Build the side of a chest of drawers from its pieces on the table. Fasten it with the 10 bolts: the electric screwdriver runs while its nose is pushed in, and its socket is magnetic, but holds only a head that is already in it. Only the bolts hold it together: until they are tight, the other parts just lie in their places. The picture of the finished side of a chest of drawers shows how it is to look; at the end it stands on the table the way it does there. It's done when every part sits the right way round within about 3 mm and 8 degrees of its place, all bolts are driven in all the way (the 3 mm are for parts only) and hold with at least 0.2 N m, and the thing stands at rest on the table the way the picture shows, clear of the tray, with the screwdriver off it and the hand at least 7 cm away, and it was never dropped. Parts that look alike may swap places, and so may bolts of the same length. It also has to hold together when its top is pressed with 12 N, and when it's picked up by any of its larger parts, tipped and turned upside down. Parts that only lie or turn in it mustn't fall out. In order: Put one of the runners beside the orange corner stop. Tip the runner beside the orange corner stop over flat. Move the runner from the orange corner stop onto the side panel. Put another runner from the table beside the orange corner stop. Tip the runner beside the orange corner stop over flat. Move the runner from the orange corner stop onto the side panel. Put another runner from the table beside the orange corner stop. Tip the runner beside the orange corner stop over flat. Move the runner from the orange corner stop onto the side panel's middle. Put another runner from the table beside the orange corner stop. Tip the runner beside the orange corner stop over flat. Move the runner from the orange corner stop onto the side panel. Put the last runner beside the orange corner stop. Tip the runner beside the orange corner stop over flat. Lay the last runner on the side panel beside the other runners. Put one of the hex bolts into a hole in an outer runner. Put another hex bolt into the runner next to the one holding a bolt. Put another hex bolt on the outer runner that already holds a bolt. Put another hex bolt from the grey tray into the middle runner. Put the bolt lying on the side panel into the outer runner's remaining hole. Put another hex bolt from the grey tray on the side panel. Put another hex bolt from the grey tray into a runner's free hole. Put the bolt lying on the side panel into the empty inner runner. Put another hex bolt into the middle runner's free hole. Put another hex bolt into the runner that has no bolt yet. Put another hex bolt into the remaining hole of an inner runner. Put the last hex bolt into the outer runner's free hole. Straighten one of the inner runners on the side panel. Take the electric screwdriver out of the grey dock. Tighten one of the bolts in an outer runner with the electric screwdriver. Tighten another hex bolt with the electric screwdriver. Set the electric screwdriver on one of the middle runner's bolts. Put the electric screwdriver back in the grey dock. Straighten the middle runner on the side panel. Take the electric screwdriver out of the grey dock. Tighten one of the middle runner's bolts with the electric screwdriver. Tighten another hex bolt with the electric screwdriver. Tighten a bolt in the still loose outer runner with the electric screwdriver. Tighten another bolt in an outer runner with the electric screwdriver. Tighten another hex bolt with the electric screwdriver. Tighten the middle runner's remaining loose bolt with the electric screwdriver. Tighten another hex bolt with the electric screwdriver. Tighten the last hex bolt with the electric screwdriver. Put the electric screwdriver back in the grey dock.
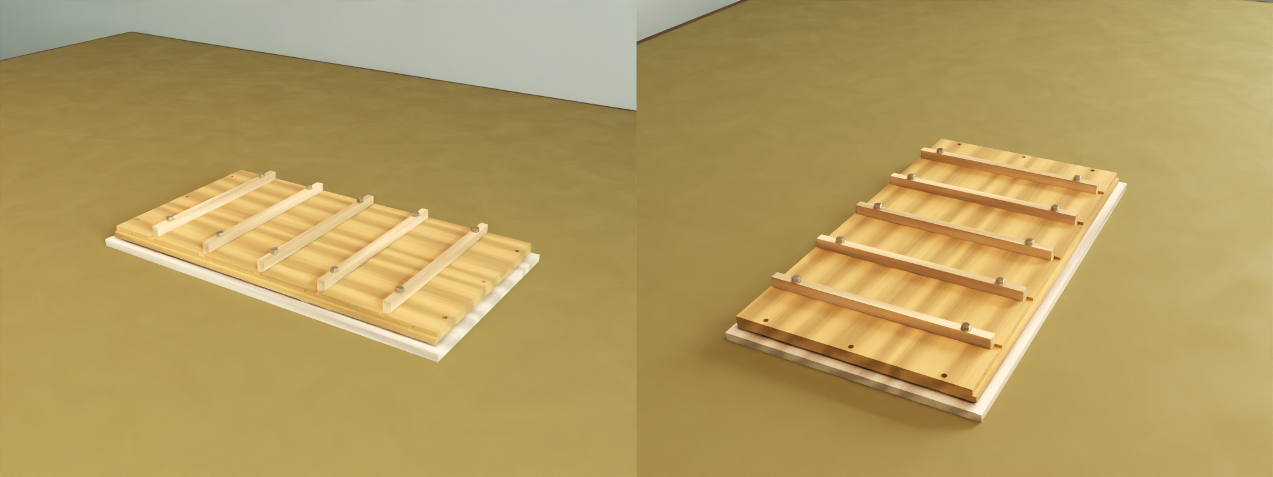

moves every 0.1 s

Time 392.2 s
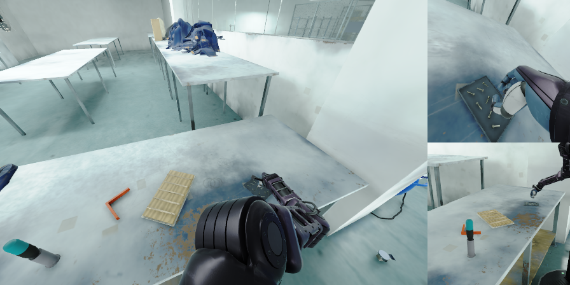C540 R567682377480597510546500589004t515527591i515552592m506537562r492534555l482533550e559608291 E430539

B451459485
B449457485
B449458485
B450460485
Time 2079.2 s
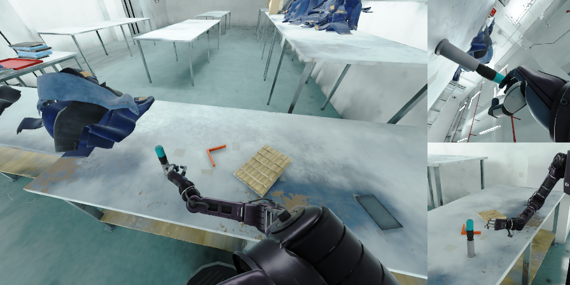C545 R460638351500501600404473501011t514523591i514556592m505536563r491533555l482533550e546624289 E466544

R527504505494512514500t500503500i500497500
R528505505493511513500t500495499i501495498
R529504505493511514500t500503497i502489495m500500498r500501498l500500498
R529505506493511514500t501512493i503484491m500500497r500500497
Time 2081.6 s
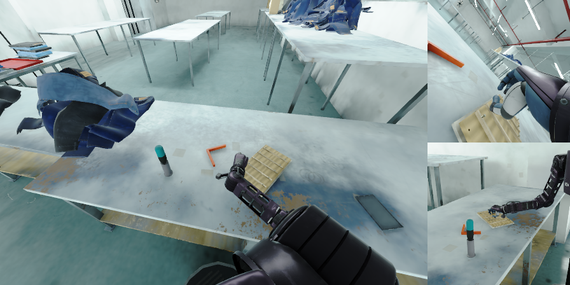C545 R535653368526584548521447582006t515526591i515552592m505536562r491533556l482533550e563624275 E466544

R531504508493511514500
R530504507493511514500
R530505506493511514500
R529505505493511513500
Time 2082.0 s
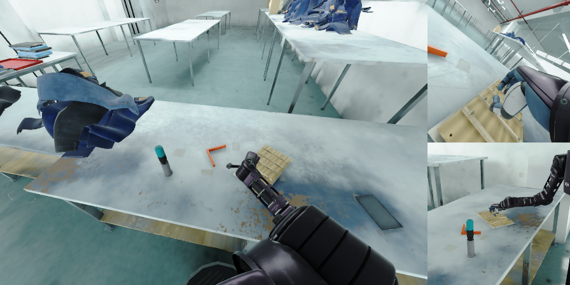C545 R548656370514592536545462581006t515526591i515552592m505536562r491533556l482533550e567621277 E466544

R529504505493511513500
R529504506493511514500e509491509
R530505507493511514500
R529505506493511513500
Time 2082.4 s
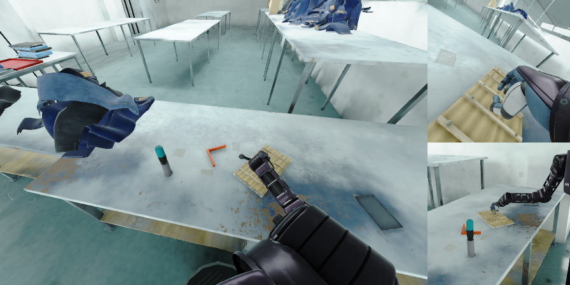C545 R559658372501597526561479577006t515526591i515552592m505536562r491533556l482533550e570618280 E466544

R527505505493510512500
R522507504495508510500
R518508503496506507500
R512507501498504505500
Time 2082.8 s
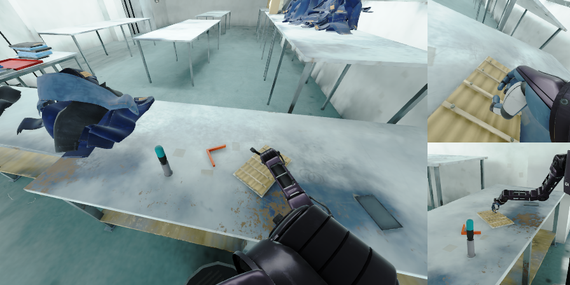C545 R570662374487598518573498568006t515526591i515552592m505536562r491533556l482533550e571616283 E466544

R506506500499502503500
R501503499499501501500
hold
R499499500
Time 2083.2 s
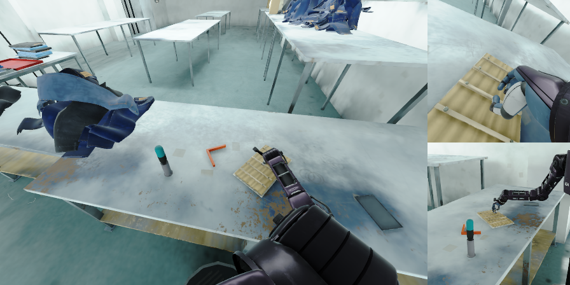C545 R572663374485597516575501567006t515526591i515552592m505536562r491533556l482533550e571616284 E466544

hold
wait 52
R500503500
R500508500501500499500
R501513500502500498500
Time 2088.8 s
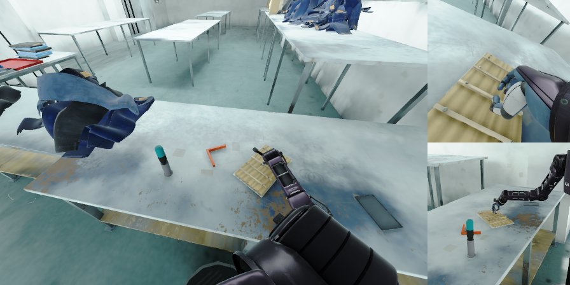C545 R572665375485597517575500567006t515526591i515552592m505536562r491533556l482533550e570616284 E466544

R501515500502501498500
R501513500
R499511500501500499500
R499509500
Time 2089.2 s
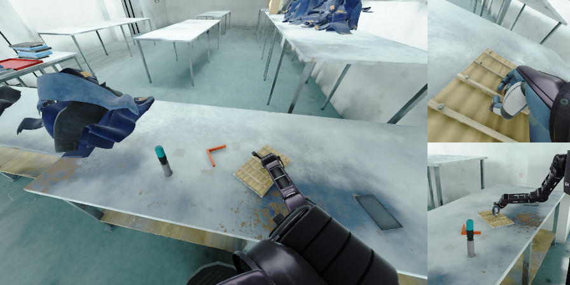C545 R572671375487597519575497566006t515526591i515552592m505536562r491533556l482533550e568618284 E466544

R500506499
R500503499
hold
hold
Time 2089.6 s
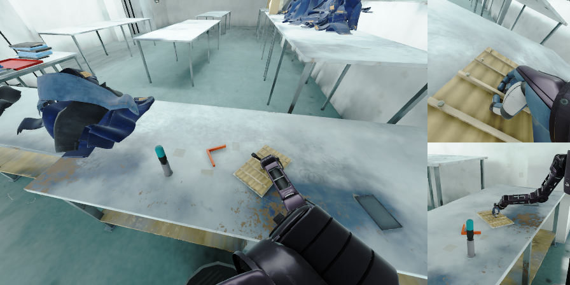C545 R573672375487597519575497566005t515526590i515552592m505536562r491533556l482533550e567618284 E466544

Rt499500501
hold
hold
R500500500
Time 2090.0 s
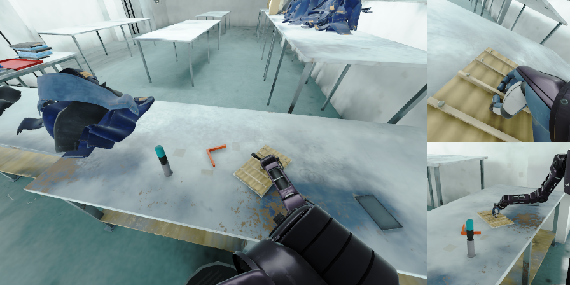C545 R573672375487597519575497566005t515527590i515552592m505536562r491533556l482533550e568618284 E466544

R500497500
R500497500t499500501
hold
Rt500501500i500499500
Rt500505499i500495500
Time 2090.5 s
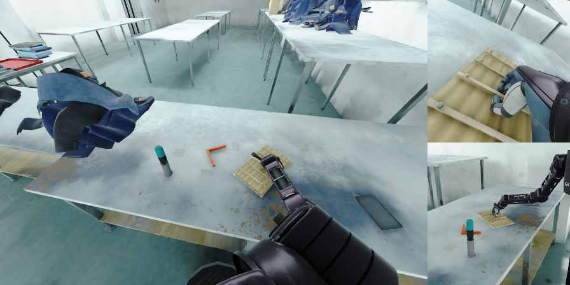C545 R573671375487597519575497566005t514526591i515552592m505536562r491533556l482533550e568618284 E466544

hold
Ri501495500
Rt501503500i501495500
Rt500498500i500499499
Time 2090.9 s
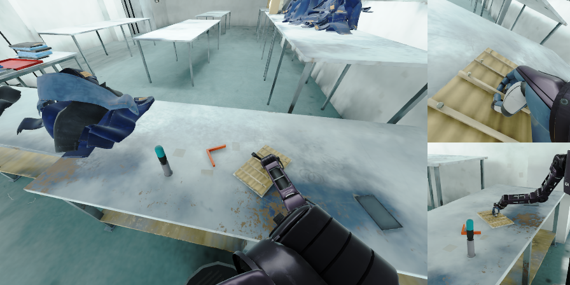C545 R573671375487597519575497566000t514531591i516547592m505536562r491533556l482533550e568618284 E466544

Rt500501498i500498498m500501499r500500499l501500499
Rt500503497i500497497m500500497r500500497l501500498
Rt501504498i501496499
Rm500500497r500500497l500500498
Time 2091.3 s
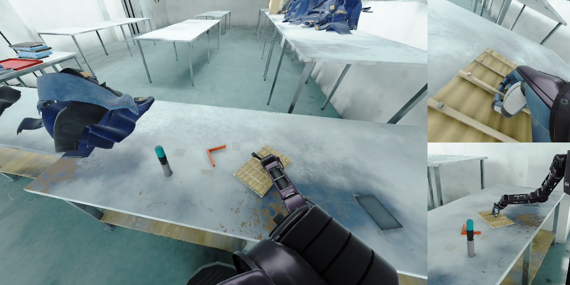C545 R573671375487597519575497566000t514530590i516546591m505536560r491533554l482533548e568618284 E466544

Rm500500497l500500498
Rt500504499r500500498
Rm500500497r500501498l500501498
hold
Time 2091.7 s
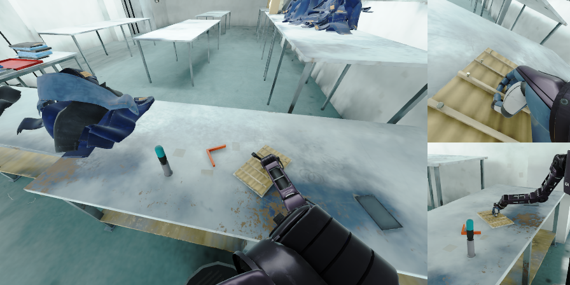C545 R573671375487597519575497566000t514531590i516546592m505536557r492534551l482534546e568618284 E466544

Rt501504498m500501498
Rr500501499l500500499
hold
Rr500501499
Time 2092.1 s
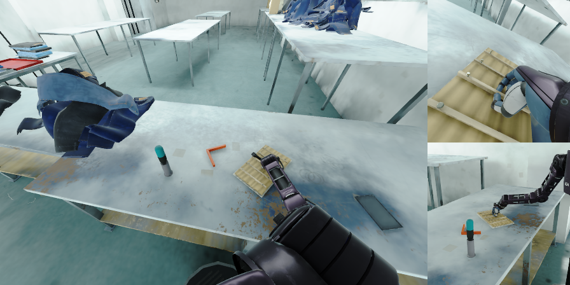C545 R573671375487597519575497566000t515531590i516546592m505537555r492535549l482534544e568618284 E466544

hold
hold
hold
hold
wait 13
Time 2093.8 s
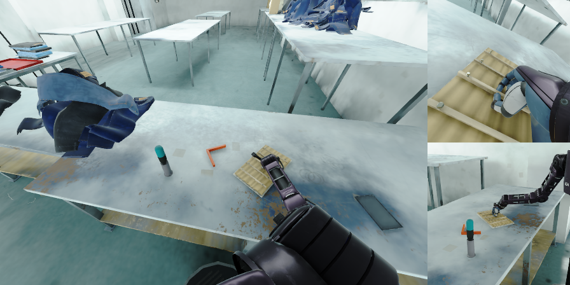C545 R573671375487597519575497566000t515531590i516546592m505537555r492535549l482534544e568618284 E466544

hold
hold
hold
hold
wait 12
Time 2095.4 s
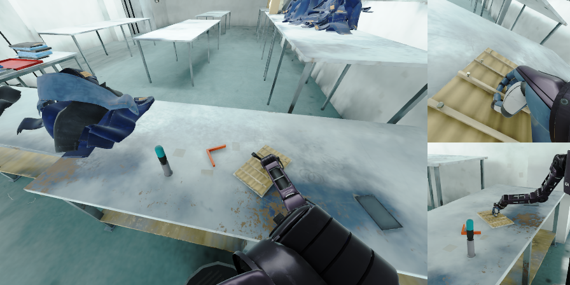C545 R573671375487597519575497566000t515531590i516546592m505537555r492535549l482534544e568618284 E466544

hold
hold
Rt501504498
hold
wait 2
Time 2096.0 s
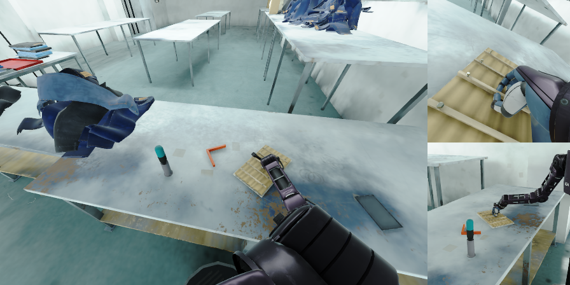C545 R573671375487597519575497566000t515531590i516546592m505537555r492535549l482534544e568618284 E466544

hold
hold
hold
hold
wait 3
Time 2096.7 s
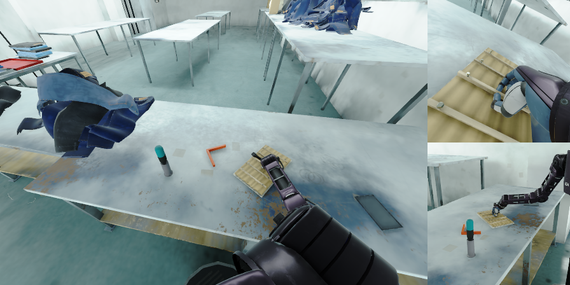C545 R573671375487597519575497566000t515531590i516546592m505537555r492535549l482534544e568618284 E466544

hold
hold
hold
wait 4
R499499500499501500500
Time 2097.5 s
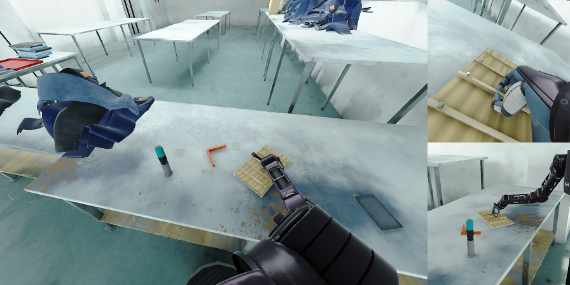C545 R573671375487597519575497566000t515531590i516546592m505537555r492535549l482534544e568618284 E466544

R499499500496503501500
R498500499494505502500
R498500499493505502500
R498500499494504503500
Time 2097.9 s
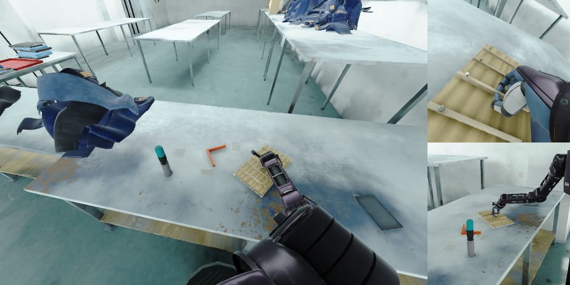C545 R572672375486598513578503562000t515531590i516546592m505537555r492535549l482534544e566617287 E466544

R499500500495503503500t501504498
R499501500496502503500
hold
hold
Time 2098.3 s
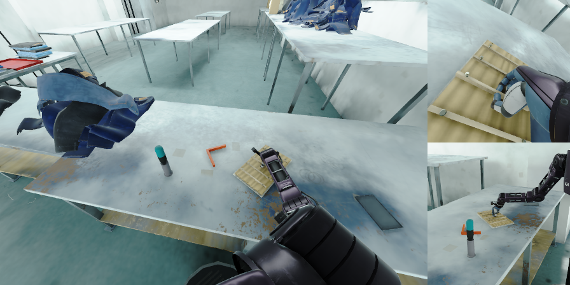C545 R572672375483598508580509559000t515531590i516546592m505537555r492535549l482534544e565616289 E466544

hold
hold
hold
hold
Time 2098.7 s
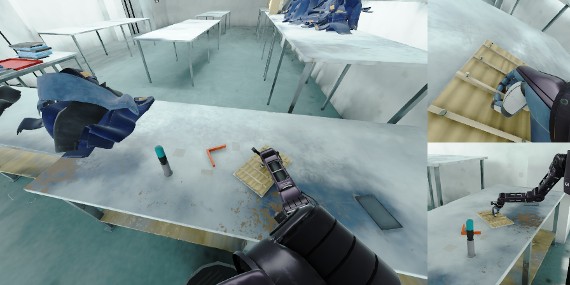C545 R572672375483598508580509559000t515531590i516546592m505537555r492535549l482534544e565616289 E466544

R500500500500498500500
R500500501500496499500
R501499501500496499500
R501499501501496500500
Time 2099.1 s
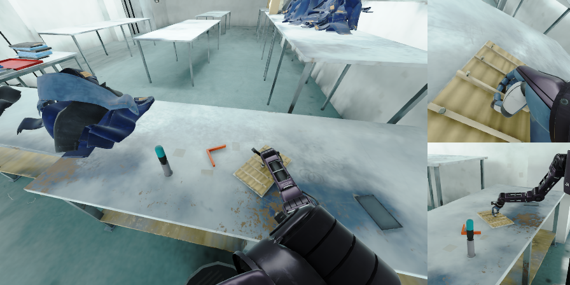C545 R572672375483598507578509562000t515531590i516545592m505537555r492535549l482534544e566616290 E466544

R501500501502497500500t501504499
R501500501502497499500
hold
hold
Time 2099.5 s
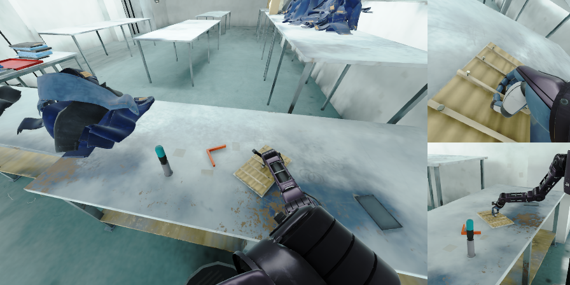C545 R573672376483598508575507566000t515530591i516544591m505537555r492535549l482534544e567616289 E466544

hold
hold
hold
R500499501501500499500t499505498i500498499
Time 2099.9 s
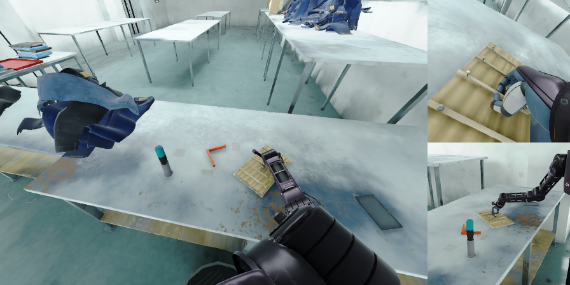C545 R573672376483598508575507566000t516530591i516544591m505537555r492535549l482534544e567616289 E466544

R500500500503500497500
R500500500505500495500
R499500499506500494500
R499501499507500494500t500505497
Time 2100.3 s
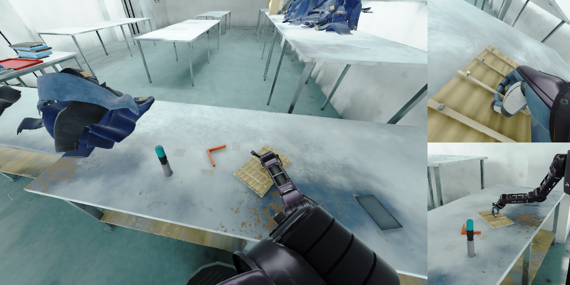C545 R573672376489598514575499566000t515530591i516544591m505537555r492535549l482534544e567617287 E466544

R499501499506500494500
R499500499504500496500
R500500500502500498500
hold
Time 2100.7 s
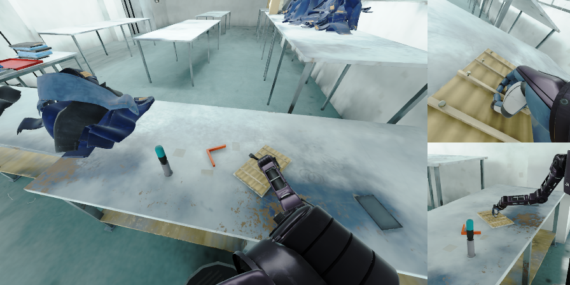C545 R573672376495598520575491566000t515530591i516544591m505537555r492535549l482534544e566619284 E466544

hold
hold
Rt500505498
hold
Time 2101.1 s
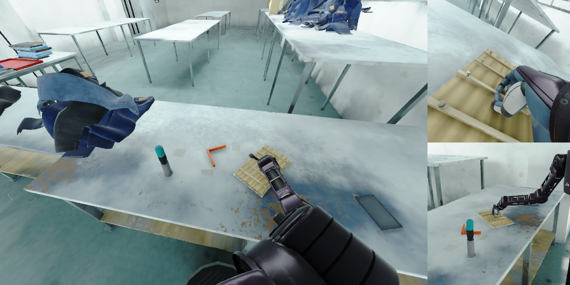C545 R573672376495598520575490566000t515530590i516543591m505537555r492535549l482534544e566619284 E466544

Re492506498
Rt500502499i500499499
Rt500499500i500501500
R499500500t500497500i500503500
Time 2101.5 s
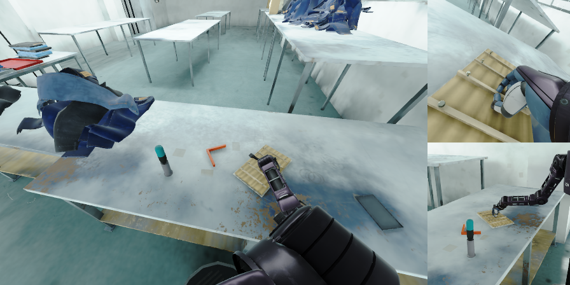C545 R573672376495598520575490566000t515530590i516543591m505537555r492535549l482534544e564620284 E466544

Rt500495500i499505500
hold
R499500499i499504500
Rt500498501
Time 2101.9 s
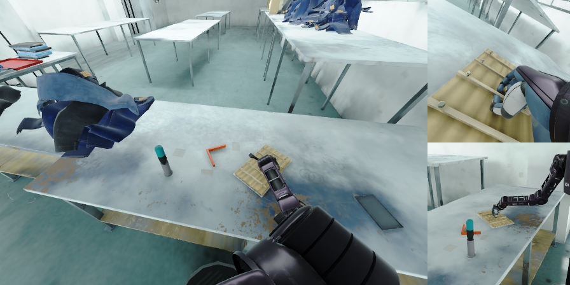C545 R573672376495598520575490566004t515526590i515549591m505537555r492535549l482534544e563620284 E466544

Rt500498501
R499498500t500499501i500501500m500500501r500500501l500500501
R498494500i500501500
R499489501500500501500m500500502r500499501
